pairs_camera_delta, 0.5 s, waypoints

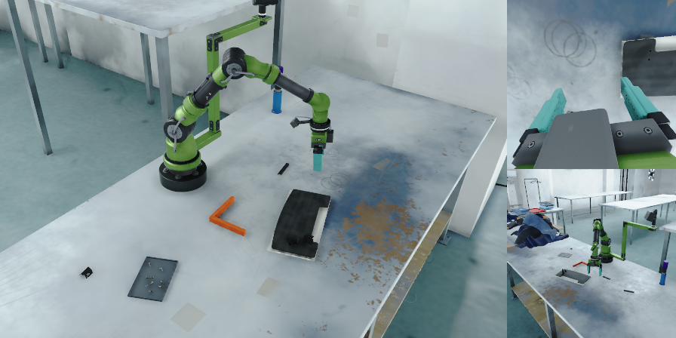R 228 -34 1650, 5 83 56, -20 56 -81, 92. Camera 1005, 3 -82 -56

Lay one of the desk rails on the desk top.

position x=+35 y=-103 z=+153 rotation rx=-0.5 ry=-1.2 rz=-4.5
